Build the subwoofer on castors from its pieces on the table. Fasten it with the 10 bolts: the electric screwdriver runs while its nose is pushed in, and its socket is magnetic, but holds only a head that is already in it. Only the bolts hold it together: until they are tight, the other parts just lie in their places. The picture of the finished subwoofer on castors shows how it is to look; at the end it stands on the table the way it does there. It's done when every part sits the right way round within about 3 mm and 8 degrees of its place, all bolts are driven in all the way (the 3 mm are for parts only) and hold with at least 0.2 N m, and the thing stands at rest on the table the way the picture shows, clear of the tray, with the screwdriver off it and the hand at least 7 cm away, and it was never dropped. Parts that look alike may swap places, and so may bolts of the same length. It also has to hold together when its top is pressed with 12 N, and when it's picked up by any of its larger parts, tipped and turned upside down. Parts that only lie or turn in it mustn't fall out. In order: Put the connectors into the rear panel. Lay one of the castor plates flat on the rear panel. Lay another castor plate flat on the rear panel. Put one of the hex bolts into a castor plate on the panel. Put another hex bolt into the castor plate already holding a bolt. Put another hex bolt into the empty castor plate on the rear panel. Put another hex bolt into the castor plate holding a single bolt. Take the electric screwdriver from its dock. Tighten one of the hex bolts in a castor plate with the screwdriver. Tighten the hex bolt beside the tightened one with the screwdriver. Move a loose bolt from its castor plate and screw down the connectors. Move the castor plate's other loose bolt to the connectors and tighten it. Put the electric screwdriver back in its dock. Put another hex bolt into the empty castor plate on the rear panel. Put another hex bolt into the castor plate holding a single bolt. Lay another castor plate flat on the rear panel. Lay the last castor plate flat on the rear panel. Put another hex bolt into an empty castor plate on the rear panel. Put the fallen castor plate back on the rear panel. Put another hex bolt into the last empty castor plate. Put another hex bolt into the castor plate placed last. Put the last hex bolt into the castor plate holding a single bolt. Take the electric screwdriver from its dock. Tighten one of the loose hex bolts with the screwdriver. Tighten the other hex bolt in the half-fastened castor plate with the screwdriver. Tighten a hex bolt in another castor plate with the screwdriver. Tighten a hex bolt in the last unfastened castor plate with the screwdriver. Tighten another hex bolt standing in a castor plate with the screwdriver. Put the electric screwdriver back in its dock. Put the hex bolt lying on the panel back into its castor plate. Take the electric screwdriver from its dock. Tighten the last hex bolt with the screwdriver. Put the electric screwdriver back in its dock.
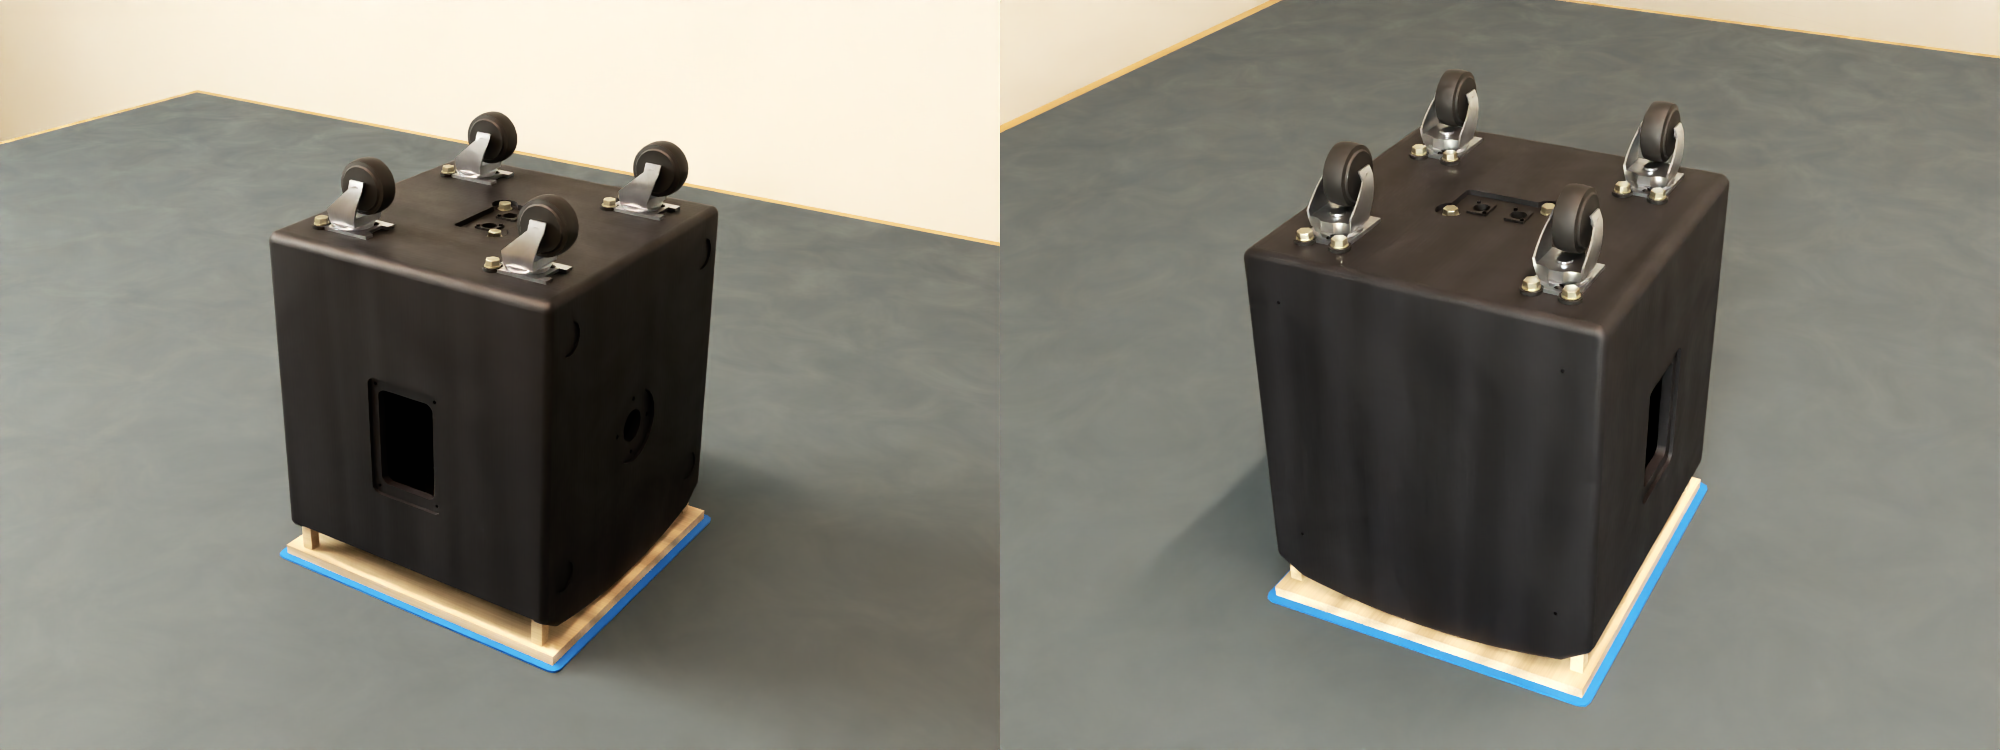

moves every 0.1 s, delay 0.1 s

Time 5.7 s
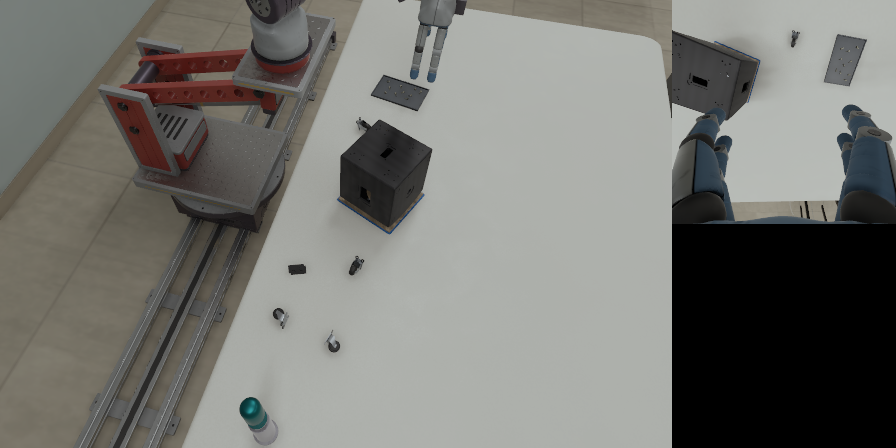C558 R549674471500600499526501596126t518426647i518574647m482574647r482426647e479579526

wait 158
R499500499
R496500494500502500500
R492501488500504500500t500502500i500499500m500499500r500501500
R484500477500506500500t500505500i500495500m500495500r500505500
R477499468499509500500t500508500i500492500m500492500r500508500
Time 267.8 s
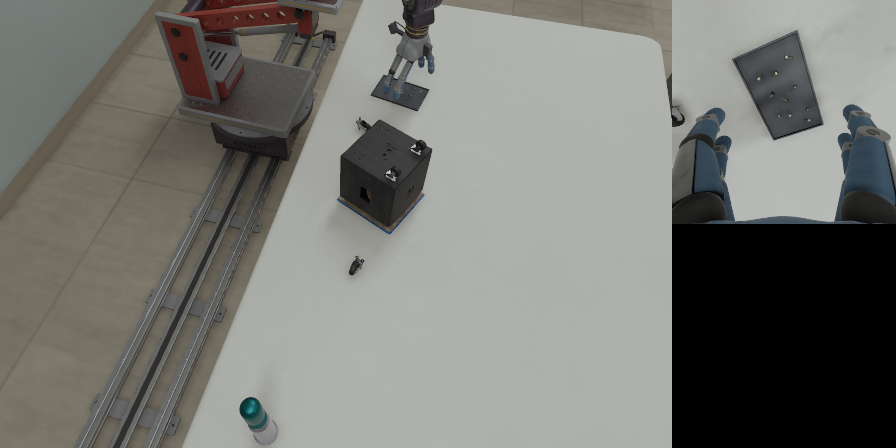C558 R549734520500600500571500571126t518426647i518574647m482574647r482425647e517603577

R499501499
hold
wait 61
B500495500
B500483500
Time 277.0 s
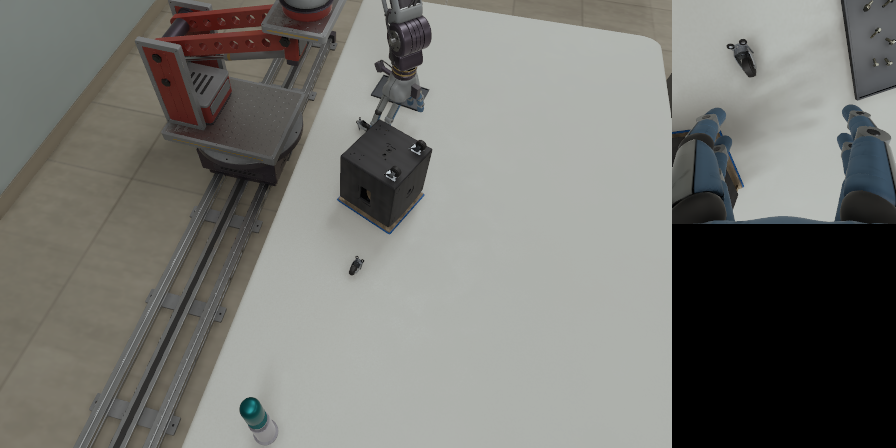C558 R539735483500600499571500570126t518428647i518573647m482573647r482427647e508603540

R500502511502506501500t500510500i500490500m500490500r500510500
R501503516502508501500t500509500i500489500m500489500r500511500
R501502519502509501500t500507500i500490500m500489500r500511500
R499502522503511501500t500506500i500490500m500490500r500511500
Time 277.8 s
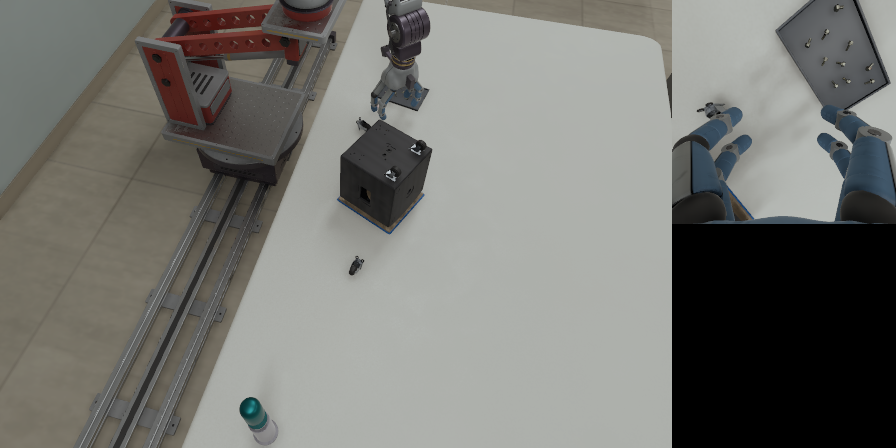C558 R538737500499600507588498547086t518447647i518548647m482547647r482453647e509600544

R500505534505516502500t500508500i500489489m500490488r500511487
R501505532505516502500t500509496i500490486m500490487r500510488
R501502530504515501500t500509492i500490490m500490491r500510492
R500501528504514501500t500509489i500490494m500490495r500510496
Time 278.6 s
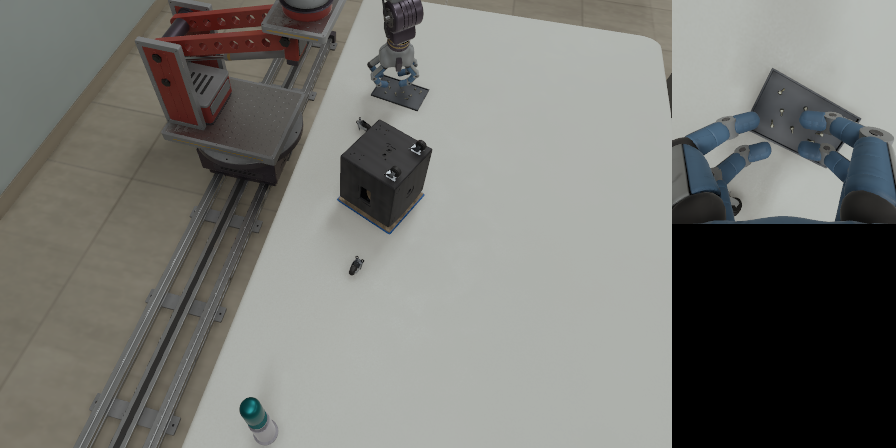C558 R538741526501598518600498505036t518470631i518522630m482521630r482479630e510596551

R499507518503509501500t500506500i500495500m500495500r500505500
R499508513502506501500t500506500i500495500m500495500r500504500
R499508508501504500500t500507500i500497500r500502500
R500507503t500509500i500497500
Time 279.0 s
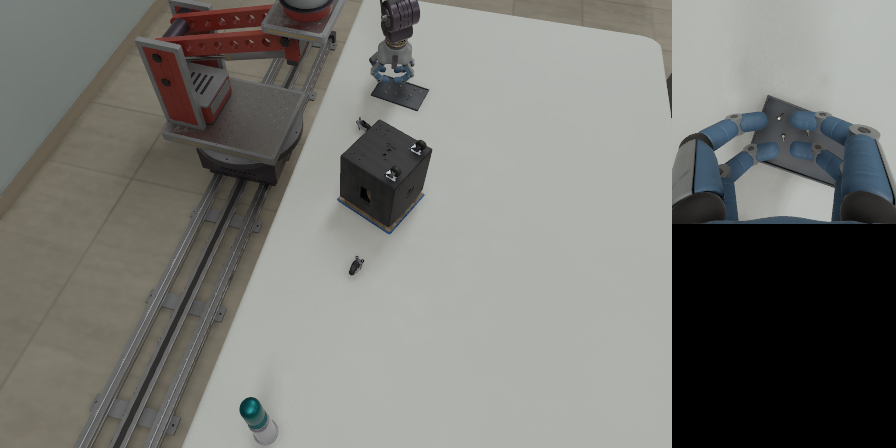C558 R538744533501598522600500493021t518477631i518514631m482513631r482487630e512597552

R500507501t500506500
R500506500t500506500
R500504499t500500499
R500502499t500503498i500494497m500495497r500505497
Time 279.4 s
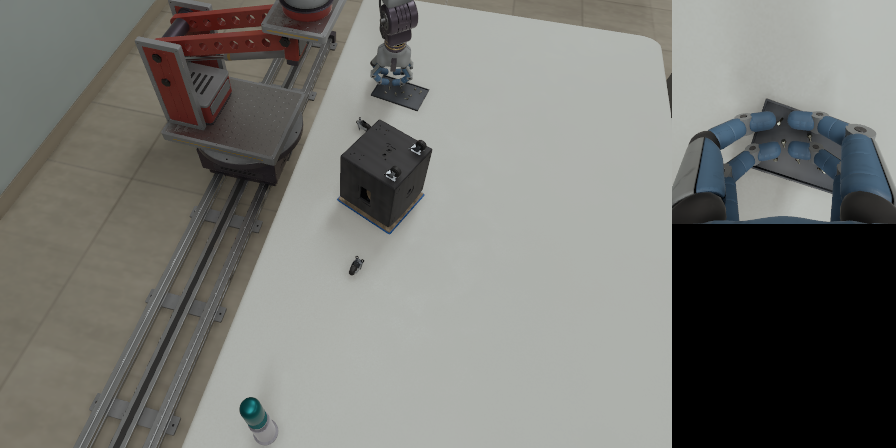C558 R538746534502598522600500492010t518486631i518512631m482511631r482488630e513598550

Rt500505497i500490495m500490495r500510495
Rt500507497i500489494m500489494r500511494
Rt500501501i500504502m500504502r500496502
Rt500499503r500495503
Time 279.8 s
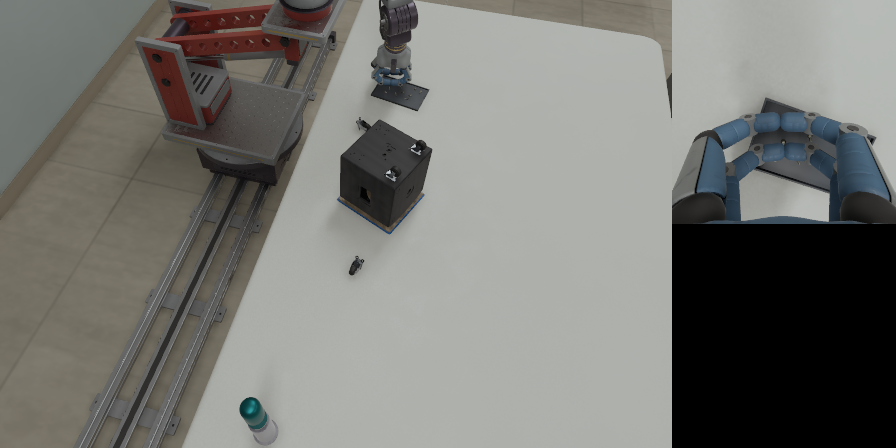C558 R538747533502598522600500492000t518490628i518503626m482506628r482494628e513599550

hold
Rt500499501
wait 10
R500501500
R500503500
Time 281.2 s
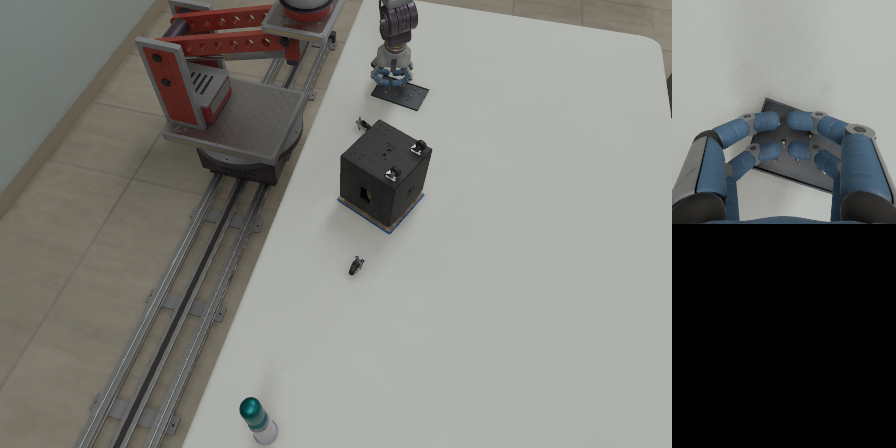C558 R538746533502598522600500492007t518488631i518511630m482511630r482489630e513599550

R500505500
R499505500
R499505500500500501500
R500504500
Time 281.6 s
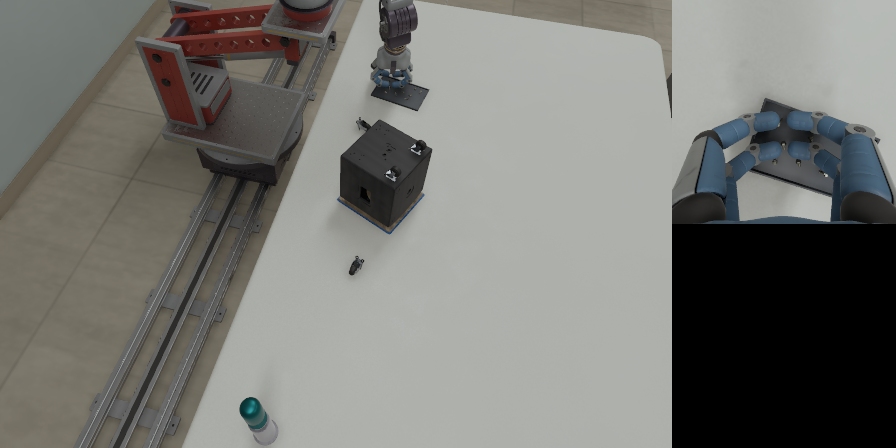C558 R538748533502597522600500492007t518488631i518511630m482511630r482489630e514600549

R500504500
hold
R500501500
hold
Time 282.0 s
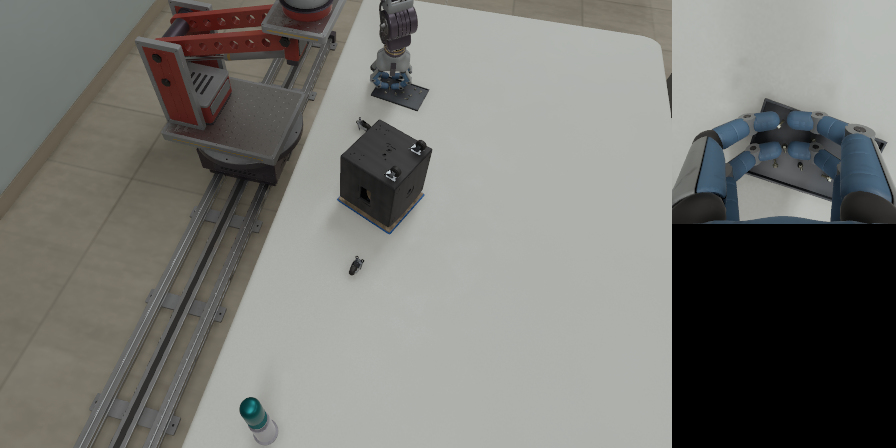C558 R537750533501598522600500492007t518488631i518511630m482511630r482489630e515601548

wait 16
R499501500499499500500
R499501500498498500500
R500501500499498500500
hold
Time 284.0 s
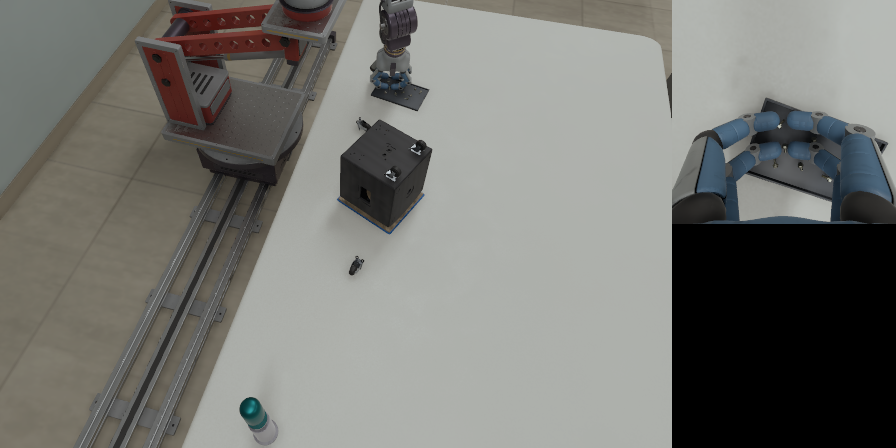C558 R537750533501598521600500494007t518488631i518511630m482511630r482489630e515601548

R500500500
hold
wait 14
R500499500501500500500
hold
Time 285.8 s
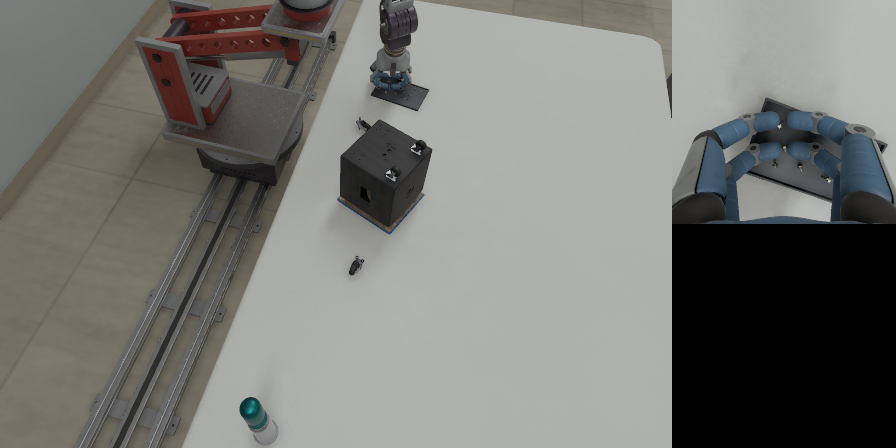C558 R537750533501598521600500495007t518488631i518511630m482511630r482489630e515601548

Rt500503500i500498500m500498500r500503500
Rt500506500i500495500m500495500r500505500
hold
Rt500505500i500495500m500498500r500505500
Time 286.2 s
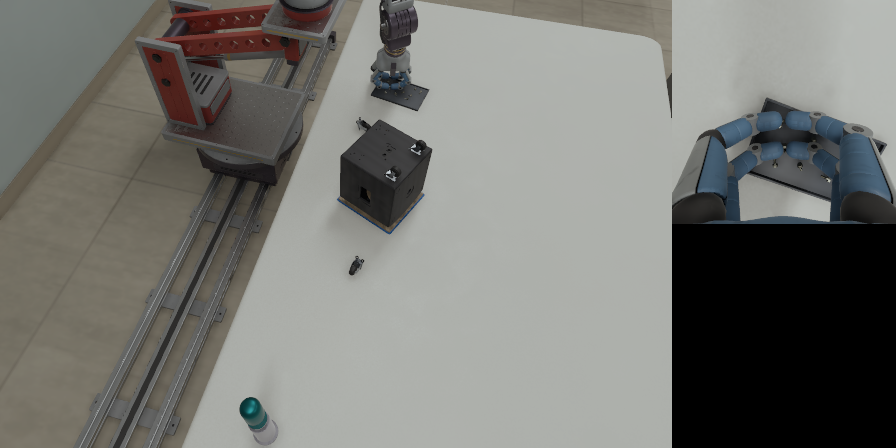C558 R537750533501598522600500494000t518492631i518509630m482509631r482491631e515601548

Rt500499499i500499499m500498499r500502499
Rt500499499r500502498
R500501500m500497498r500502498
hold
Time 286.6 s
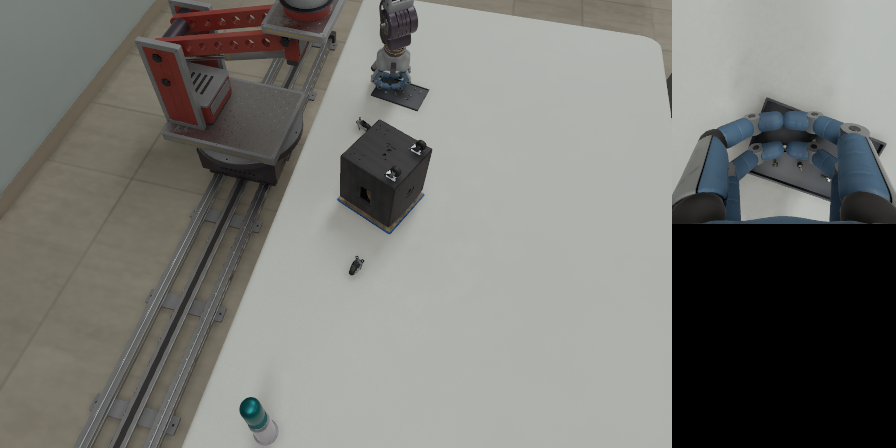C558 R537750533501598522600500494000t518492630i518507630m482509631r482492631e515601548

hold
hold
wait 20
R500499500t500502499i500497499m500496498r500505498
R500496500i500497498m500495497r500505497
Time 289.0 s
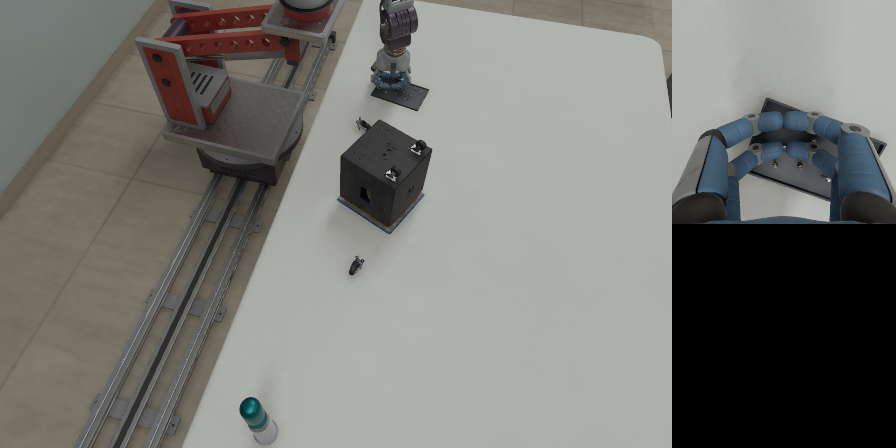C558 R537750533501598522600500495000t518493630i518507630m482509631r482491631e515601548

R501491499500501500500
R501484497500503500500
R501478494500507499500
R501474490500514499500
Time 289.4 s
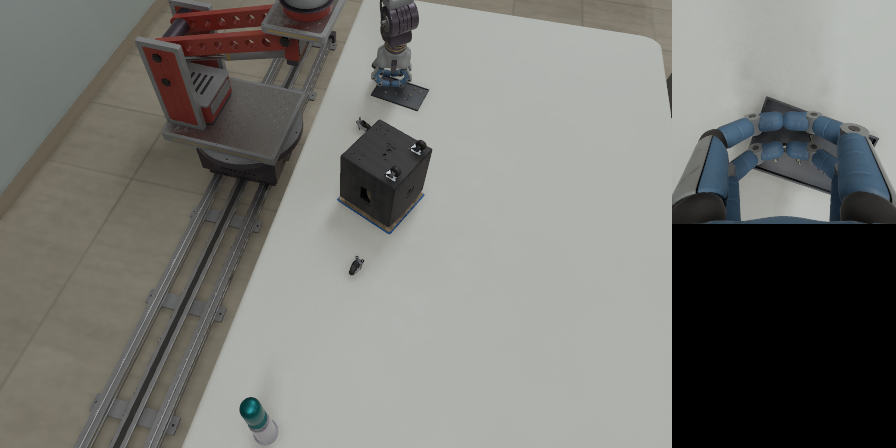C558 R538746533501598521600500493000t518493630i518506629m482509631r482492631e513598550

R502473484500521499500
R503472479501527498500
R504471476501531498500
R503470473501533498500
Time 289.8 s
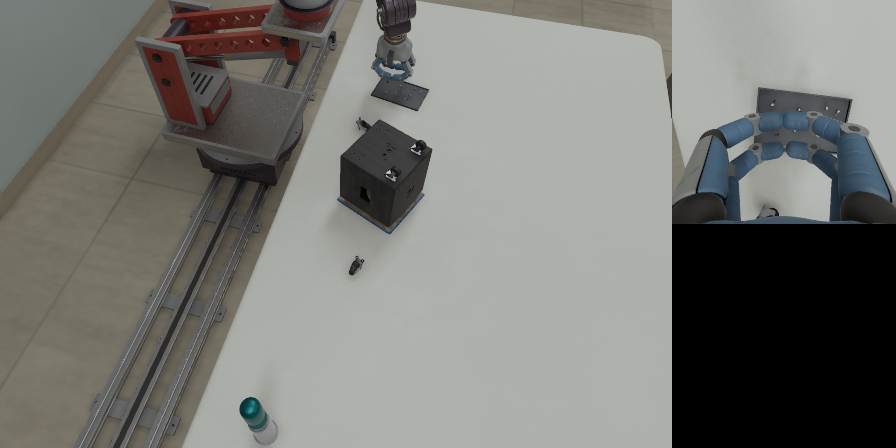C558 R539735527509598520594498465000t518493630i518506629m482509631r482492631e505593555

R503470471501533498500
R503470471501533498500
R503470471501533498500
R501470470500533498500
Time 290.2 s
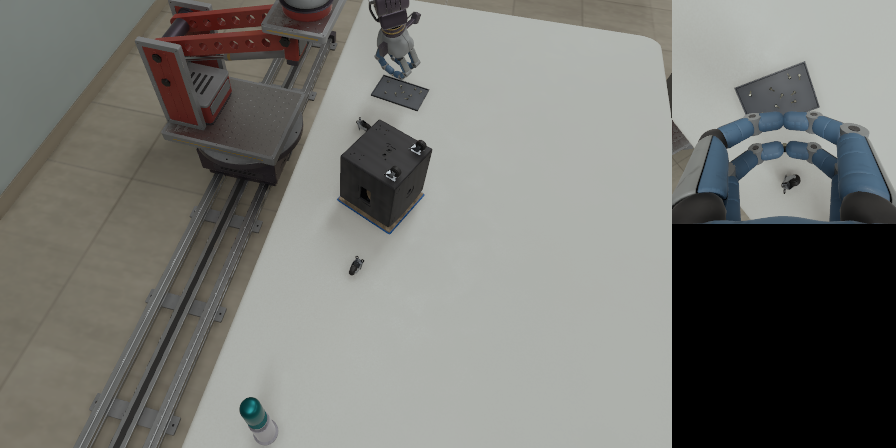C558 R540722515520597514567497426000t518493630i518506629m482509631r482492631e498589558

R499472469500533498500
R498476466501533498500
R498480464501533498500
R499484462501534499500
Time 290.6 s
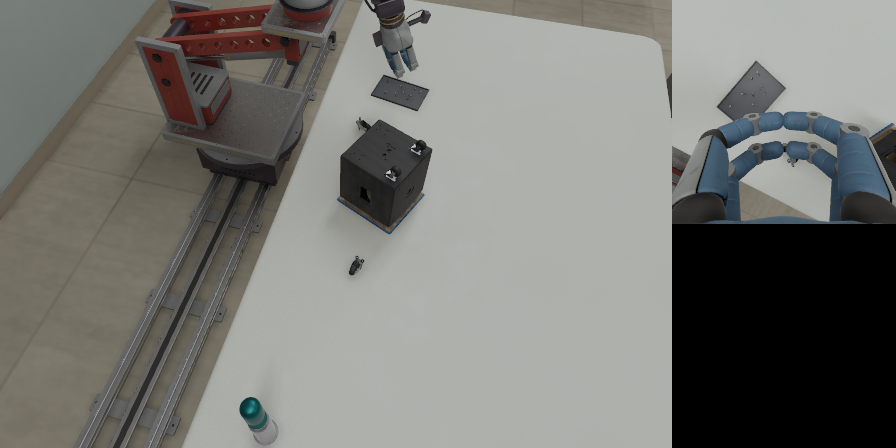C558 R541710502528596504525497403000t518493630i518506629m482509631r482492631e493586562

R499488460500534499500
R497491455500534498500
R494492454500533498500
R493492458500530498500
